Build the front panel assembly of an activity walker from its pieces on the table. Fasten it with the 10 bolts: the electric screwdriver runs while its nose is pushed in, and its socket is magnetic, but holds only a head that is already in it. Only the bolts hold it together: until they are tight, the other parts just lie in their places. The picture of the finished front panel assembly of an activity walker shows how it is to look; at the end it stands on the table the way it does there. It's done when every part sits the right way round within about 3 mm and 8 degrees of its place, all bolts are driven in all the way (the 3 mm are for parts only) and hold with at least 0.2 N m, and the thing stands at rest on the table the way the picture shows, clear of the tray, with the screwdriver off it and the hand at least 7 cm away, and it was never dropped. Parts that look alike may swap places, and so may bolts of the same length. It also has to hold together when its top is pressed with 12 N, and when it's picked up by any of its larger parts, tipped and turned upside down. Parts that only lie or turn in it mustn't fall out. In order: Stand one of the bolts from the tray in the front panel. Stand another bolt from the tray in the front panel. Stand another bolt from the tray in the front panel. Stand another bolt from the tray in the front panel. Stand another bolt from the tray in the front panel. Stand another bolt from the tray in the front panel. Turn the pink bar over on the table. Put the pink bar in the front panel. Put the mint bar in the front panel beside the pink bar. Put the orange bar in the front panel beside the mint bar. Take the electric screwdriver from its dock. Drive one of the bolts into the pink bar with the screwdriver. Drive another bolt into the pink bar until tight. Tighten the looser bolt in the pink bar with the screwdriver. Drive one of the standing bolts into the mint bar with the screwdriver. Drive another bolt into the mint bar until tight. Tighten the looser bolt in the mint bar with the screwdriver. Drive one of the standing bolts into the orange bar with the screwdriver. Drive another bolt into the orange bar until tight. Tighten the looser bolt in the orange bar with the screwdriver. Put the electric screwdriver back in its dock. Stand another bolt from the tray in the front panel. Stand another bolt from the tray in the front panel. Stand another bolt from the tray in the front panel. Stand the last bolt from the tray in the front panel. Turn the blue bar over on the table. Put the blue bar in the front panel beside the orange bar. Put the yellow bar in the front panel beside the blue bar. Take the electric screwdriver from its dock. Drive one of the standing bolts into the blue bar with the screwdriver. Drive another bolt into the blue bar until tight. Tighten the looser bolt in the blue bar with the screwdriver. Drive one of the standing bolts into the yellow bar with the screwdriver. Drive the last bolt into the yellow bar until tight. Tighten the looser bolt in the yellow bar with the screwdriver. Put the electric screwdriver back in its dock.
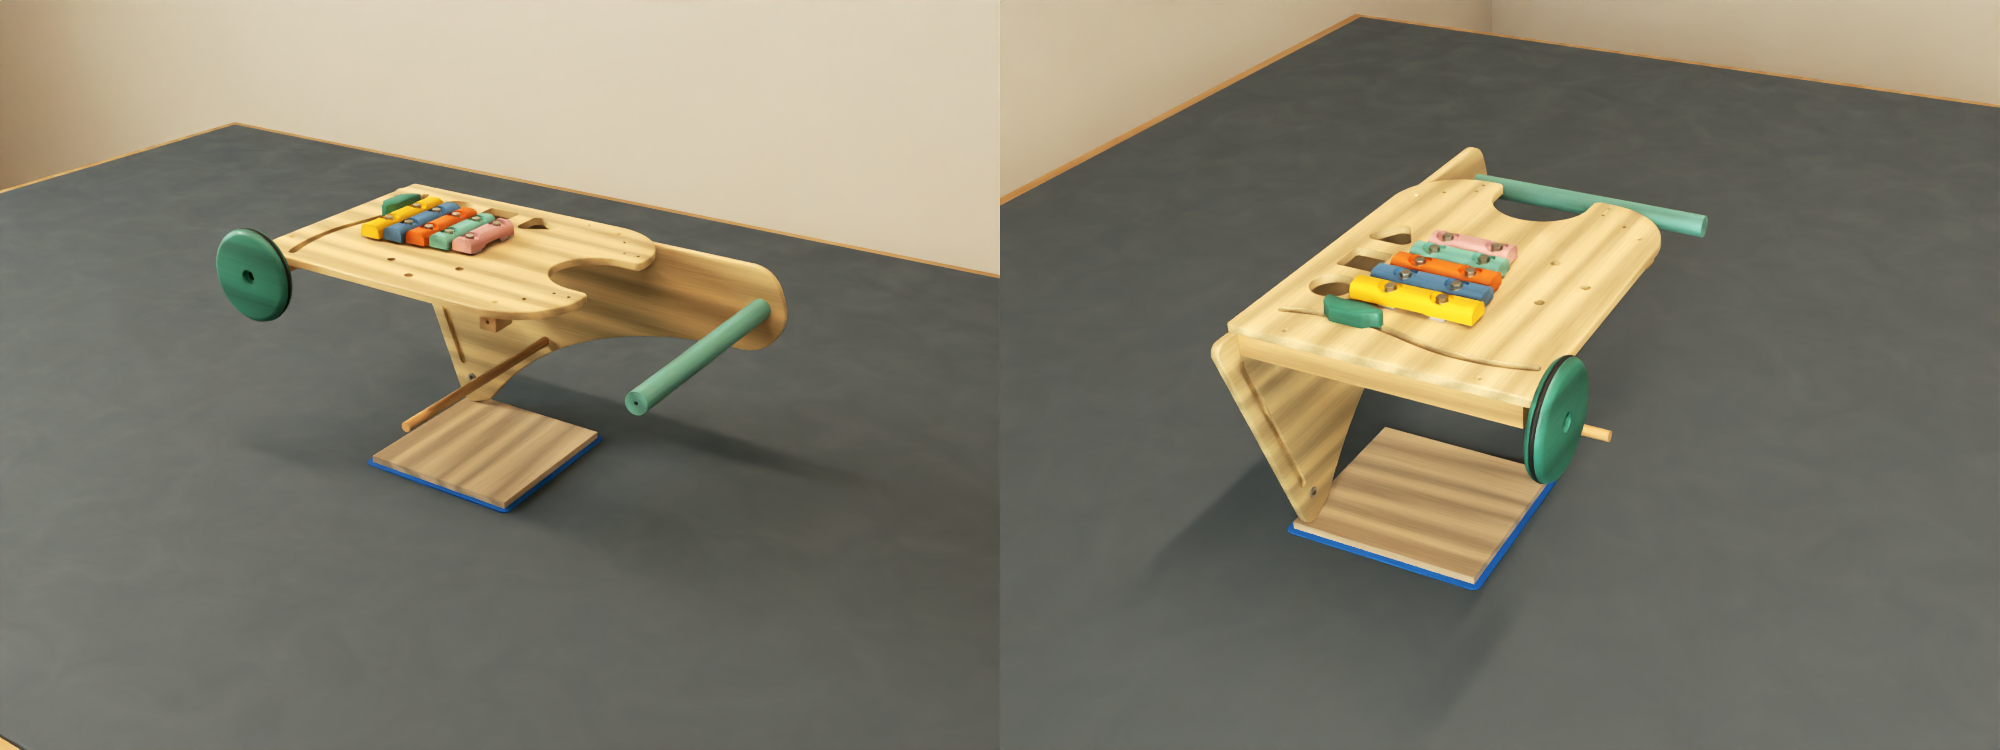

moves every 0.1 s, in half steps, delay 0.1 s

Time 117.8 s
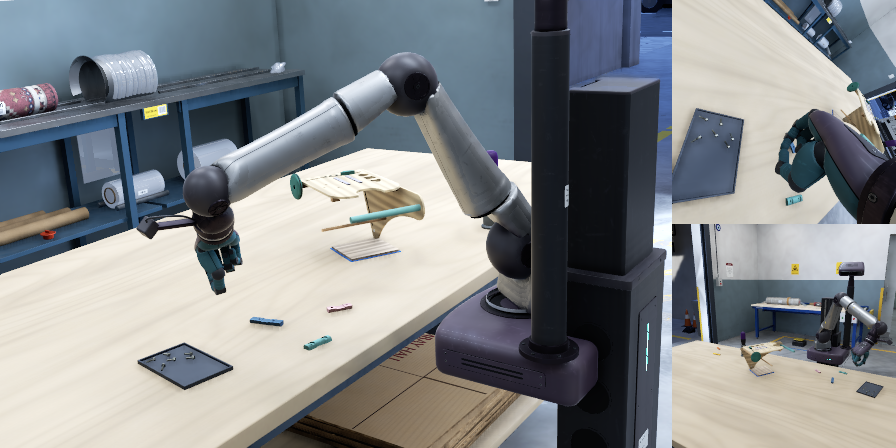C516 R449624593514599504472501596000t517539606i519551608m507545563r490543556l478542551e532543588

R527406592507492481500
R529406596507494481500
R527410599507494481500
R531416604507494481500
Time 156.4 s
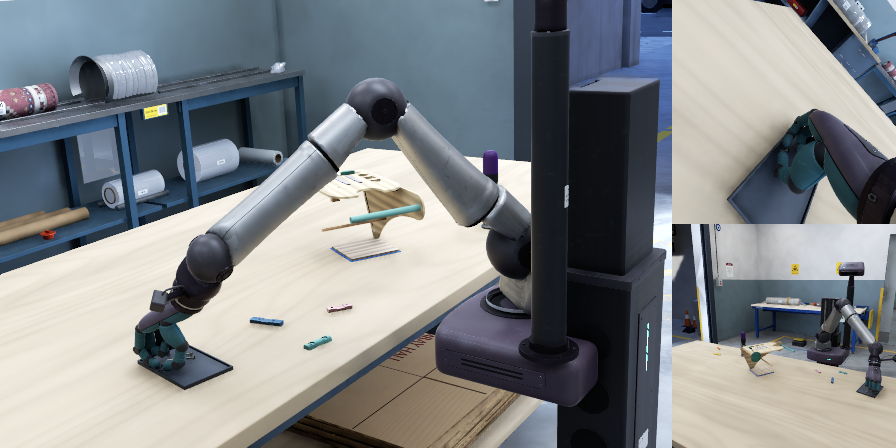C516 R423654577500600500412500547002t518534607i519559608m507544574r490540566l479539560e519552589

R503498501
Ri499501500
hold
hold
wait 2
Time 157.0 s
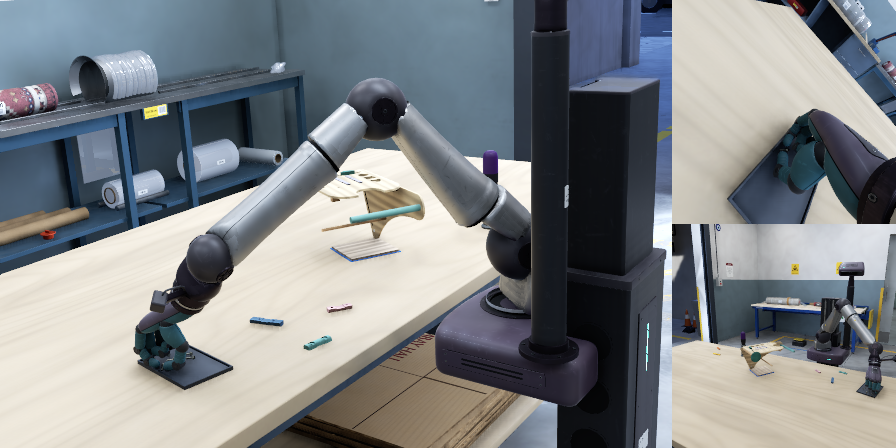C516 R424654577500600500412500547003t518534607i518560608m507544574r490540566l479539560e519552589

Rt500505500i501495500
R503500501
Ri501495500
Ri500495500
Ri500495500
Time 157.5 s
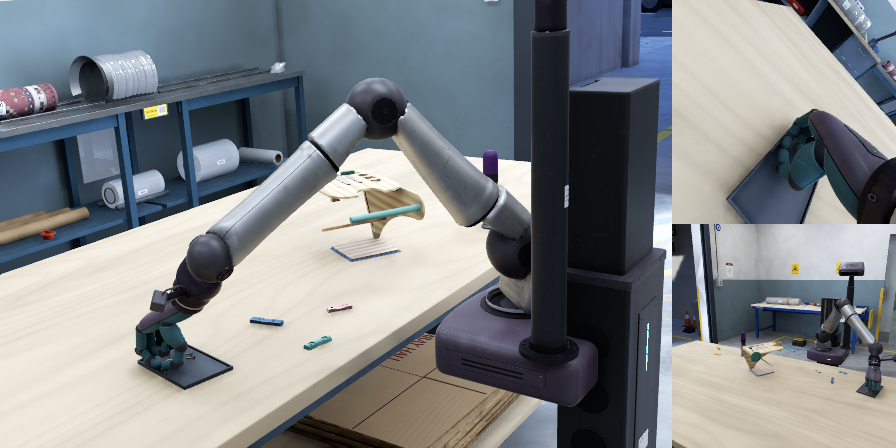C516 R424654577500600500412500547000t518539607i519554608m507544574r490540566l479539560e519552589

Rt500503500
Rt500504500
Rt500503497i501496497m500500499
Rt500503497m500500498r500500498l500500498
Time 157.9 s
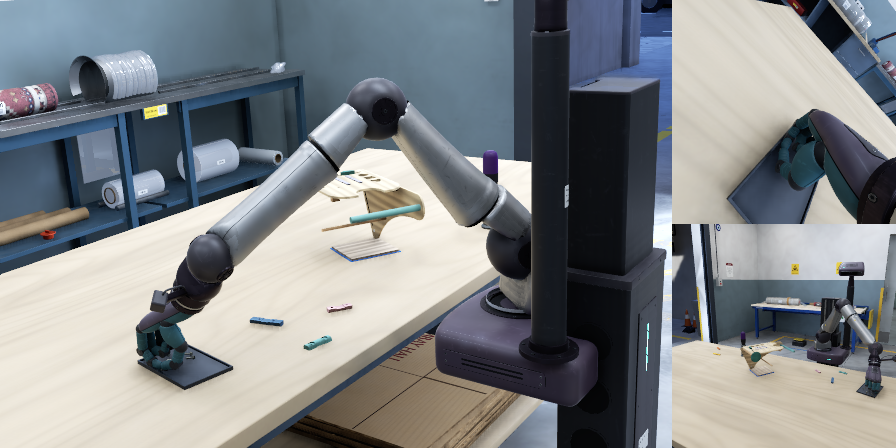C516 R424654577500600500412500547000t517540607i519553609m507544574r490540566l479539560e519552589

Rt501505497i502493496m500500497r500500497
Rt501506497m500500497l500500497
Rt501507497i501493496m500500497r500501498
R502500496t501508496m500500497r500501498l501501498
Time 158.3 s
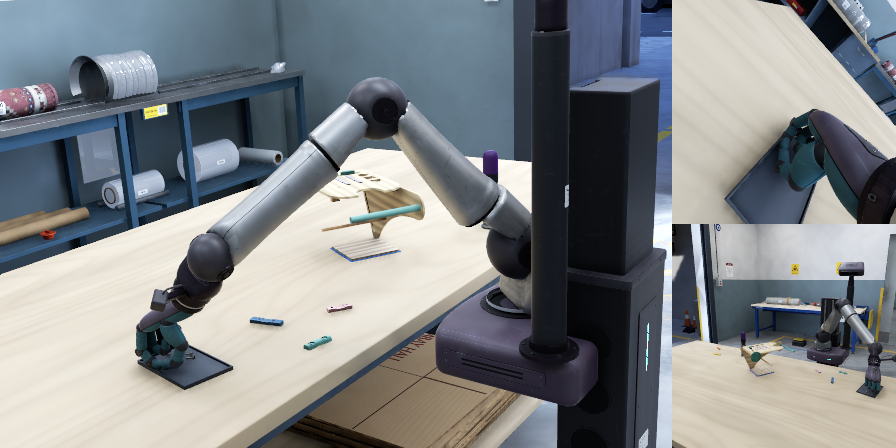C516 R424654578500600500412500548000t518539606i521551608m507544570r490540563l479539557e520552589

R502494499i500492495r500501498
R504482502t502509495l500501498
R502466503t502510495i502491494m500500499r500500498
R503456501t502510494i502490493m500500499
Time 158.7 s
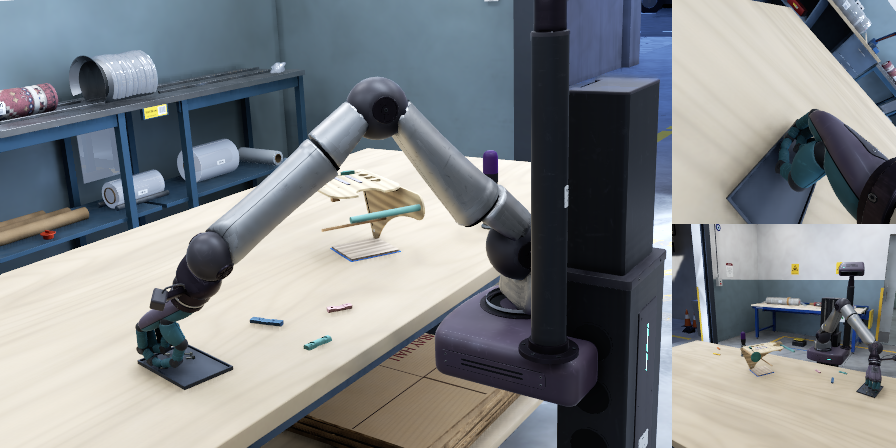C516 R424653577500600500412500547000t518539607i519552609m507544568r490541561l479540555e520552589

R503466501t502511494
Ri503489492m500500499r500501499l500500499
Rt502512493m500500498
Ri503488491r500501499
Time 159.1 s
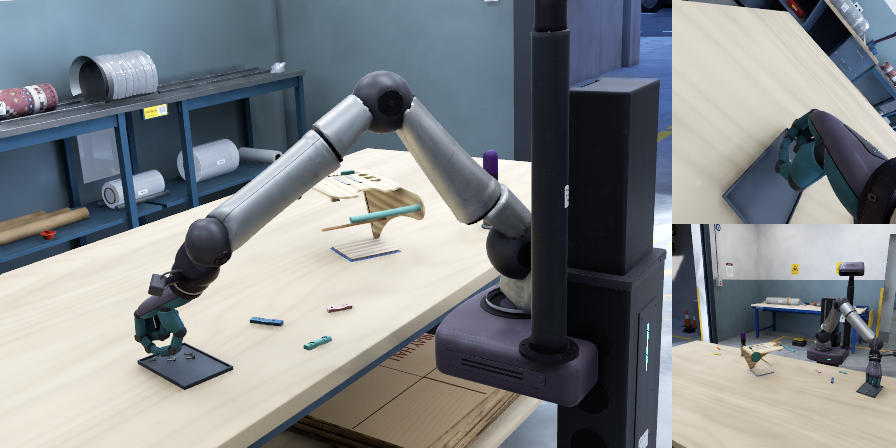C516 R424648577500600500412500547000t518540607i519552609m507544567r490541560l478540554e522549591

Rt502513492r500500499
Ri503487491m500501499l501501499
Rt502514491i503486490r500500499
Rt502515491r500501499l500501499
Ri503485489m500500499r500501498
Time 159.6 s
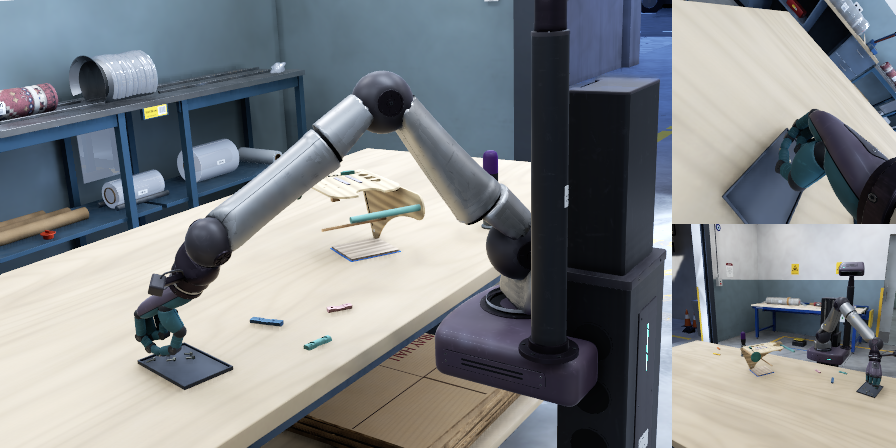C516 R424648578500600500412500547000t518540607i519552609m507545565r490542558l479541553e522549591

Rt502516490l500500499
Ri504484488m500500499
Rt503517489i504484487m500500499
hold
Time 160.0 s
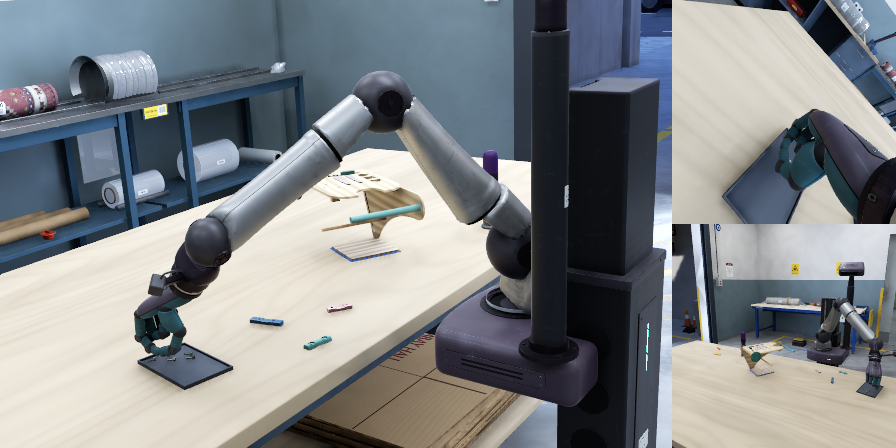C516 R424648578500600500412500547000t518540607i519552609m507545564r490543557l478541552e522549591

Rm500500499r500501499l500501499
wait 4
R504488507500502500500
R509464521503504498500
R518438541507510496500i504483487
